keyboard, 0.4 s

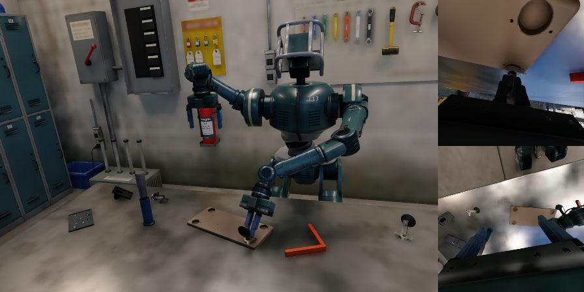R -84 322 1217, 0 100 0, 94 0 -34, 110. L 41 630 924, -41 74 -53, 79 0 -61, 13. Base. Camera 677, -3 32 95, 100 10 0

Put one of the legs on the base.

L> f2 s1 k1 j1 x13
